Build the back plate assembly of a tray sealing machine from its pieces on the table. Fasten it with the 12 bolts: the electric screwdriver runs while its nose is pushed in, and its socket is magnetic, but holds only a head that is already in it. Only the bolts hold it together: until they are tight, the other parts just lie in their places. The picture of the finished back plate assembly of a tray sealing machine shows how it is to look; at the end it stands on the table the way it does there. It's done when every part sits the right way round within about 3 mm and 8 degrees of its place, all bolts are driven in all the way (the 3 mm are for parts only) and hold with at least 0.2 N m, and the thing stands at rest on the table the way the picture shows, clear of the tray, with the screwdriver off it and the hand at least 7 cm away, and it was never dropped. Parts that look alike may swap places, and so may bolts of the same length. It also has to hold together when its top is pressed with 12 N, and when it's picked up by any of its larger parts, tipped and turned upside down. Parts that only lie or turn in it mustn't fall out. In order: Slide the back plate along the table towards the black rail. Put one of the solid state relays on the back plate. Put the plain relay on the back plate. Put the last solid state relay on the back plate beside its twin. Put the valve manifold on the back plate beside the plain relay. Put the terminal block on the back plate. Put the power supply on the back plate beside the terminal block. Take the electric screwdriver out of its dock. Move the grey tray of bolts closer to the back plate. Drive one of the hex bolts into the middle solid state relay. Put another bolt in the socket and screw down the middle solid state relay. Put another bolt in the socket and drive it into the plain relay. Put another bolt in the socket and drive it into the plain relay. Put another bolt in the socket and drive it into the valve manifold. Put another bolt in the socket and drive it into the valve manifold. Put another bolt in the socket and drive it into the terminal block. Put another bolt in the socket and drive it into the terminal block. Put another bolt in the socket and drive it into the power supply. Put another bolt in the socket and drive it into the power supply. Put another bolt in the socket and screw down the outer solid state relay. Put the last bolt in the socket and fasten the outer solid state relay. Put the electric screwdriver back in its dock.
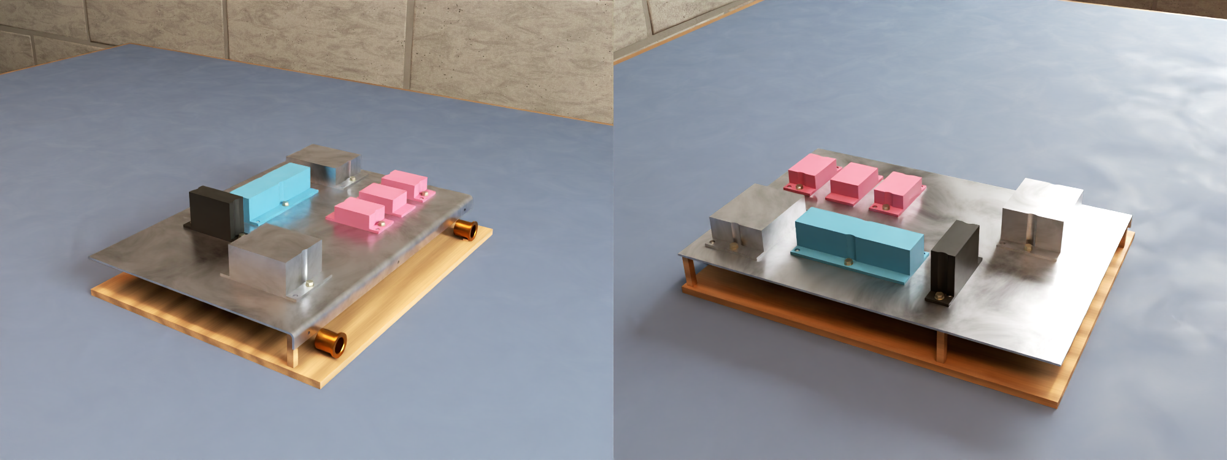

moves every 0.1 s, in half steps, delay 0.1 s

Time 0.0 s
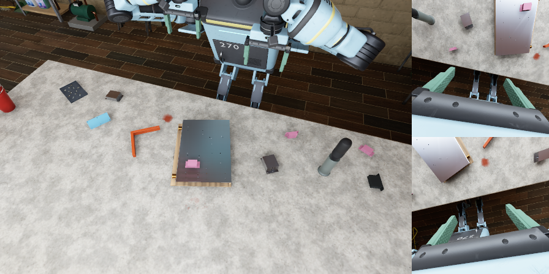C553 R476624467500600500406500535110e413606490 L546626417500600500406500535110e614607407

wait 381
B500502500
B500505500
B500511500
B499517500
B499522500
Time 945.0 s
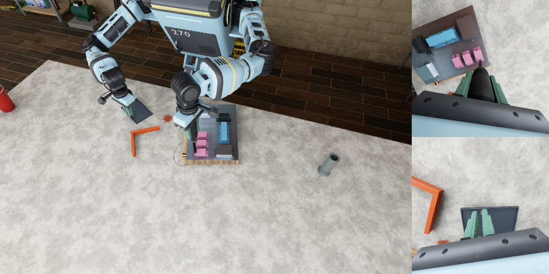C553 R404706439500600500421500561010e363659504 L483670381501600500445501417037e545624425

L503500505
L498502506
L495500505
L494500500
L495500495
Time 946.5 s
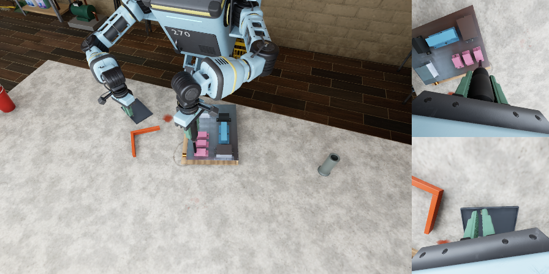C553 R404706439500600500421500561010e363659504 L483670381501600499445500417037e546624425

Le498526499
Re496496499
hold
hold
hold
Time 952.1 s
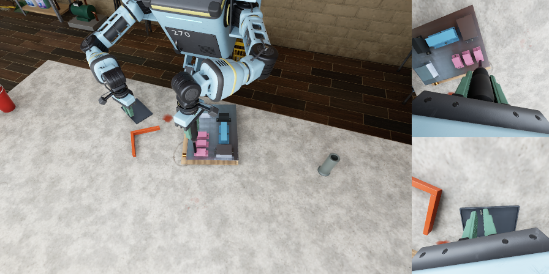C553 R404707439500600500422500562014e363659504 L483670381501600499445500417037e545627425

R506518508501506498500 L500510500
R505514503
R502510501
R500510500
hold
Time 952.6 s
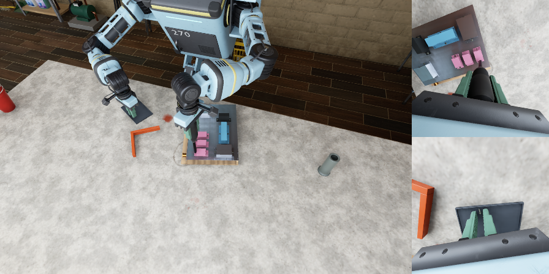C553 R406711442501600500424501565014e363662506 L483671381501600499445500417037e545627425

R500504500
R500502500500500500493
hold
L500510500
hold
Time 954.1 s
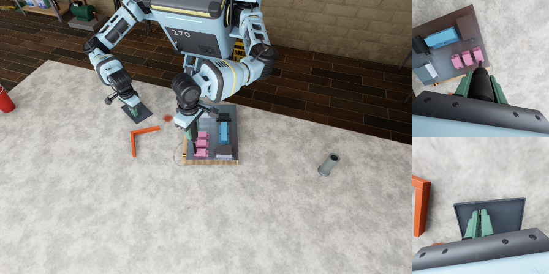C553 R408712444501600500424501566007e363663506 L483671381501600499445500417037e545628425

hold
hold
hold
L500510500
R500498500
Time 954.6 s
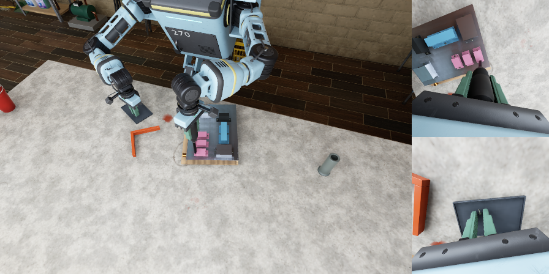C553 R409712444501600500424501565014e363663507 L483672381501600499445500417037e545628425

R500492500
R501486498
R501490498
hold
R498500499 L500510500
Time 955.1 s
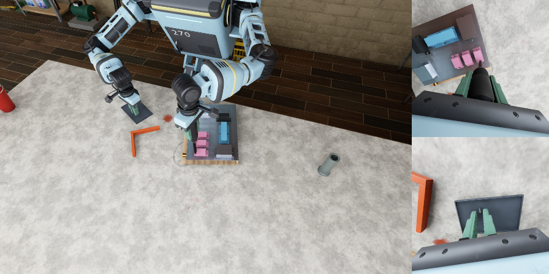C553 R409710444501600500424501565014e363662506 L483672381501600499445500416037e545628425

hold
hold
hold
hold
hold
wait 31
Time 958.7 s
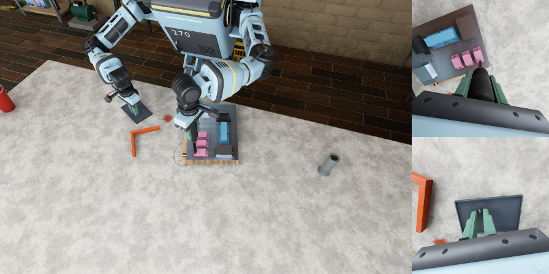C553 R409710444501600500424501565014e363662506 L483672381501600499445500417037e545628425

hold
hold
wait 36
R501498498 L500508500
R499496496 L500504500
R496492493499500502497 L499498502
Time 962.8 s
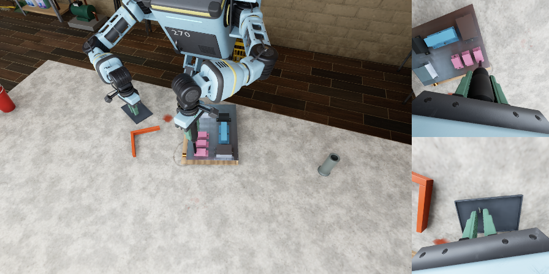C553 R409709444501600500424501565014e363662506 L483672381501600499445500417037e545628425

R492488490499500502507 L498490501
R490488489498500501500 L496478501
R490490489 L493460504
R491492494 L492446514
R495496497 L494448530
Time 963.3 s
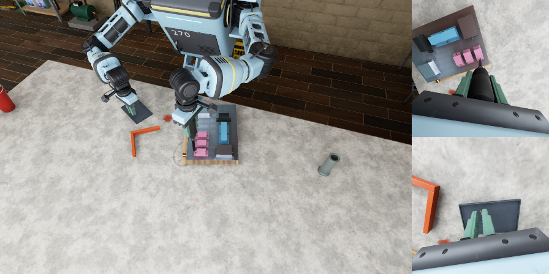C553 R407707441499600498424501565011e363661505 L482666382501600500445500417037e544625425

L494450546e518472503
Re498496499 L496458563e528466503
L498462576e531464506
L498460584e531458508
L497466588
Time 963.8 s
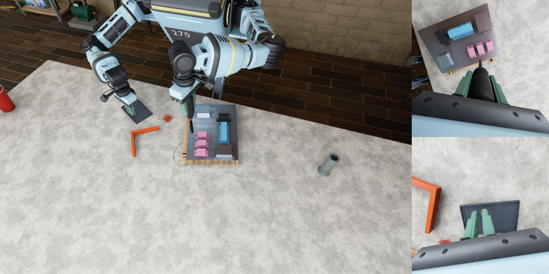C553 R406706441499600498424501566011e363660505 L481654398501600499445499417037e550617426

L496464586e520458510
Re500502500 L499470581
L500470570e512470509
L504484557
L500476539
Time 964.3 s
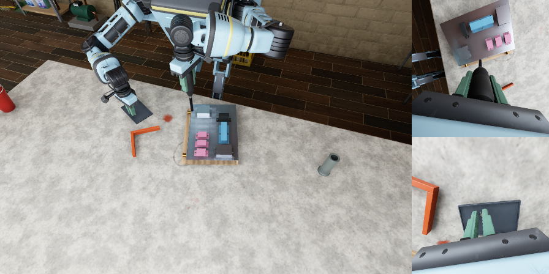C553 R406707441500600499424501565011e363661505 L481646419501600499445500417037e555609428

L498490522
L500496508
L499498502
hold
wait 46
R499502502500502500500
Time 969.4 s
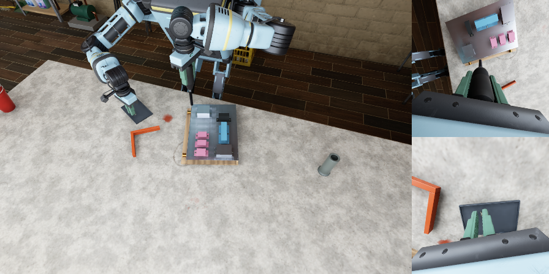C553 R406706441499600498424501566011e363661505 L481644423501600500445500417037e555607429

R499506502500504500500
R499512502500506500500
R500516500499508502500
R500518500499508502500
R499516502500506500500
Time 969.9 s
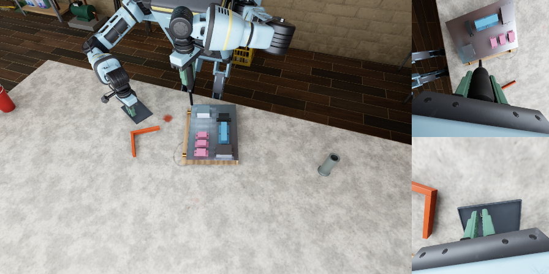C553 R406709441499600498428500569011e363662505 L481644423501600500445500417037e555607429

R499514502
R500510500
R502508501
R502506501
R500504500
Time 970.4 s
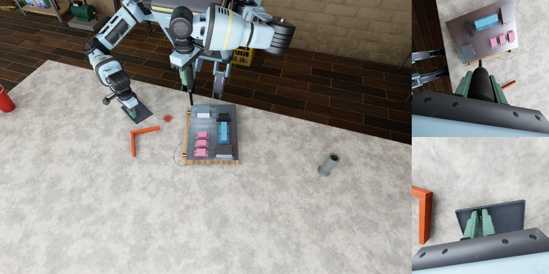C553 R406712441499600498429500571011e363663506 L481644423501600500445500417037e555607429

hold
R500502500500500500496
hold
hold
hold
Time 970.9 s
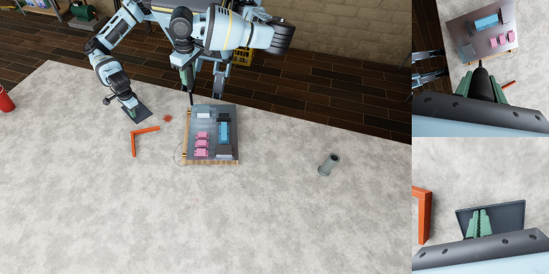C553 R406712441499600499429500571003e364664506 L481644423501600500445500417037e555607429

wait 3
R502502501
R503502503
R505502503
R505502505
hold
R503502503
R501502502
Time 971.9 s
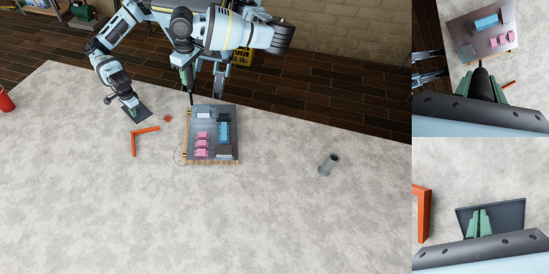C553 R407712442499600498429500571003e364664506 L481644423501600500445500417037e555607429

R501502502500500500495
hold
hold
hold
hold
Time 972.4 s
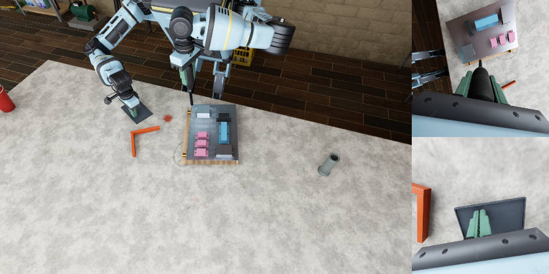C553 R407712442499600498429500571002e364664506 L481644423501600500445500417037e555607429

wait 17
R498498499 L495498503
R500492500499502498500e498490501 L491498504
R502480499498506491500 L484498506
R509472498498512485500 L479500509
R517466498496520474500 L474502512
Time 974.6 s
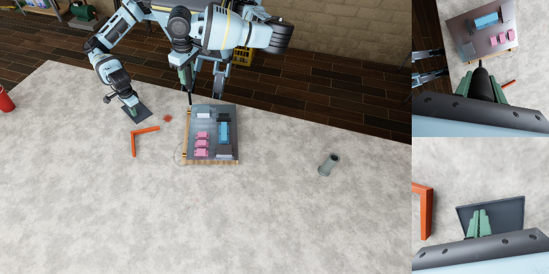C553 R408710442502600498431503572002e363662507 L479644424501600499445500417037e554606429

R524460496493526463500 L470502513
R531460494493530455500 L468502512
R537466493495532449500 L468502512
R544472491499534448500 L468502512
R548482490502532447500 L468502512
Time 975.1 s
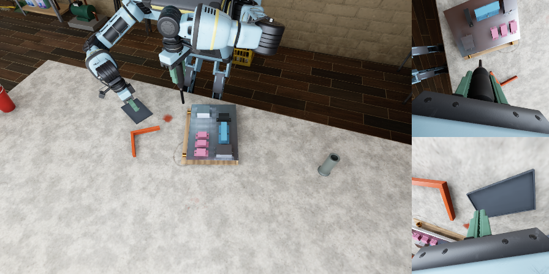C553 R415700441535593489457527586002e360666514 L470645427501600500445500417037e546606428

R554488492504530445500 L468502512
R556490492506528446500 L470502513
R556490492509526444500e518542525 L470502513
R554490492510524445500 L468500510
R552490491513520443500 L468500510
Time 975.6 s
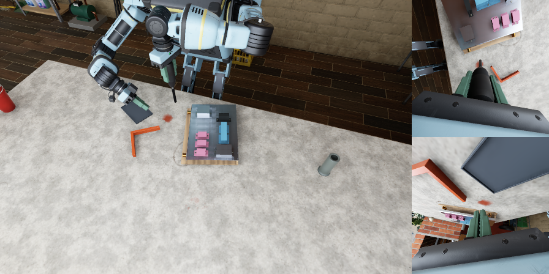C553 R429696438572565478499533594002e363677521 L462647431501600500445500417037e537606428

R550490491515518442500 L468500512
R550490491517514444500 L469504515
R550488492516512448500 L472504513
R545492493514508456500 L477510510
R537496493511506466500 L484516506
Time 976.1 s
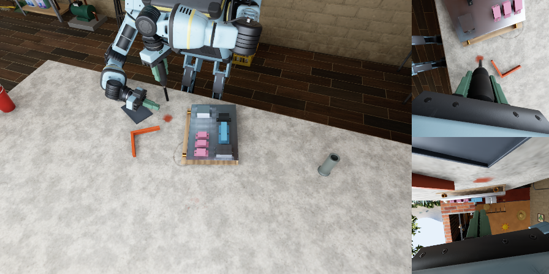C553 R443693436593525471527511596002e375690526 L453648434501600500445500417037e529606429

R531498494506504477500 L491518504
R522500495503502488500 L493518502
R515500498 L498514501
R508502500 L500508500
R504502499 L500502500e502496501
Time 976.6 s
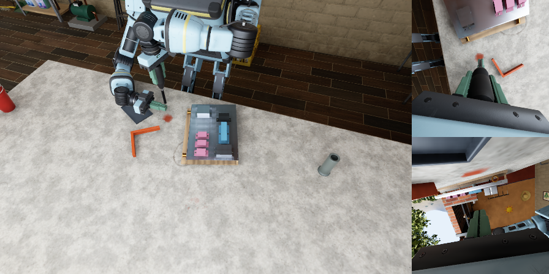C553 R451693434595509469531500595002e382695526 L450653435501600500445500417037e526608428

L500500500
hold
hold
hold
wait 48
L500502500
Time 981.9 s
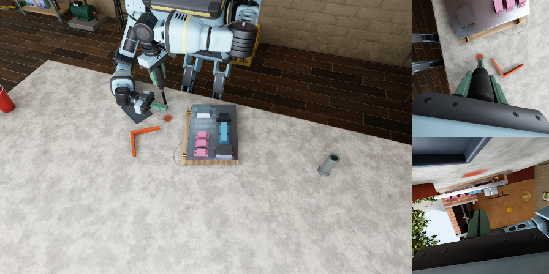C553 R451693434595509469531500595002e383695526 L450653435501600500445500417037e526608428

L500512500
L500518500
L500516500
L500510500
L498504501
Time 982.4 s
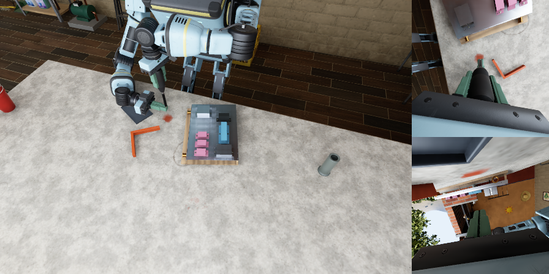C553 R451693434595509469531500595002e383695526 L450657435501600500445500417037e526610428

hold
L499500504
R500498500 L503500503
L506500500
L505500497
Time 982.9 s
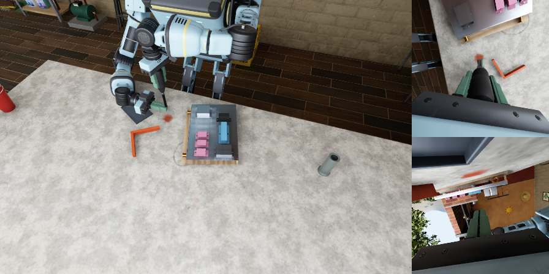C553 R451693434595509470530500595002e383695526 L450658435500600499445499417037e526610428

R500498500 L501500496
L497500495
L494500498
L495500503
L498498506
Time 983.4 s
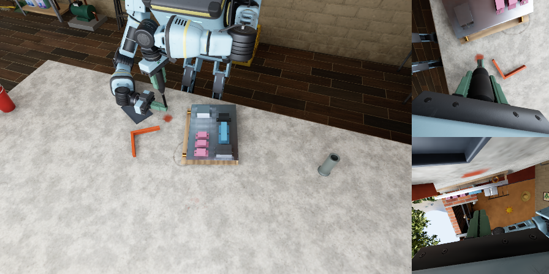C553 R451693434595509469531500595002e383695526 L450658434501600500445501417037e526611428

L503498505
L504500501
L504500499
L501500498
L501498498500504500500
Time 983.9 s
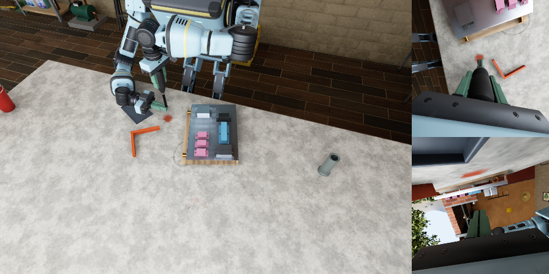C553 R451693434595509470531500595002e383695526 L450658435500600499445500417037e527610428

L500500500500514500500
L500500500500530500500
L500500500500552500500
L500500500500568500500
L499500502500574500500
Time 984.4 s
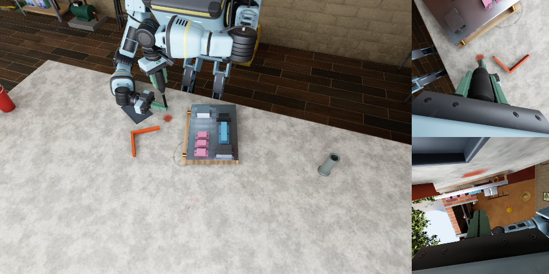C553 R451693434595509469531500595001e383695526 L450658435500600500422500437037e527612428

L500498500500576500500
L500498500500578500500
L502500501499576502500
L502500501499574502500
L500500500500572500500
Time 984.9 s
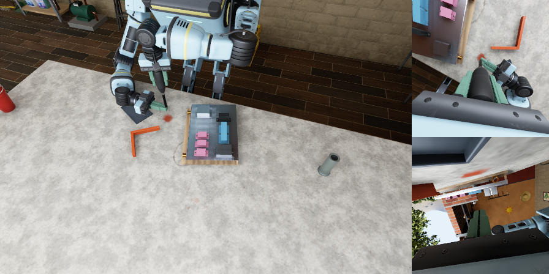C553 R451693434595509469531500595001e383695526 L451658435500600499400500504037e527614427

L500498500500562500500
L500500500500548500500
L500500500500526500500
L500500500500508500500
hold
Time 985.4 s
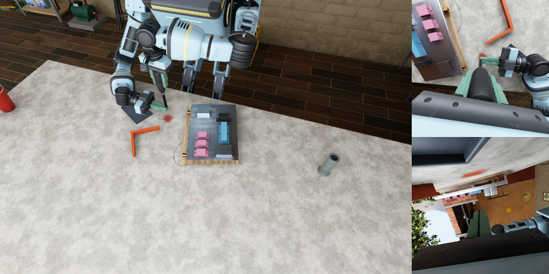C553 R451693434595509469531500595001e383695526 L451658435500600500411500546037e526616427

hold
Le492548498
hold
L500500500
hold
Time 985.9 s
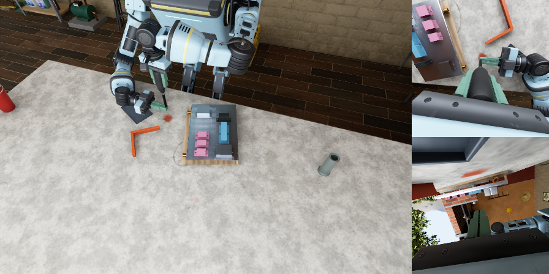C553 R451693434595509470531500595001e383694526 L451658435500600500411500546037e525622427

hold
hold
hold
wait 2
R500500500500500500515
R500500500500500500509
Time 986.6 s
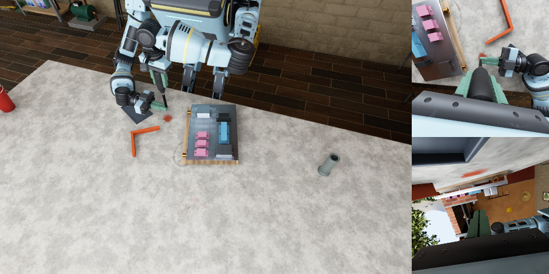C553 R451693434595509469531500595002e383694526 L451658435500600500411500546037e525622427

Le504488499
hold
hold
Le504488501
R499502502
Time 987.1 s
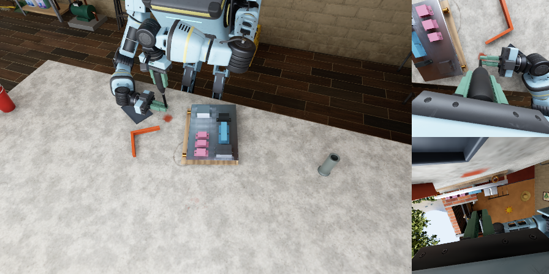C553 R451693434595509469531500595010e383695526 L451658435500600500411500546037e526621427

Le504484501
R495502503 Le504480501
R489498503 L500490500
R482498506 L503484497e506478502
R471496509498498506500 L512478487
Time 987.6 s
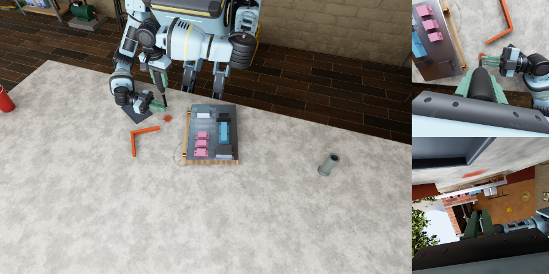C553 R449693435595509469531500595010e382695527 L451657435500600500411500546037e526617427

R460492512498498516500 L523478475
R452490516495496528500 L536484460
R447494521494494540500 L545494448
R442494522492492552500 L554500438
R440492523491488558500 L559506433
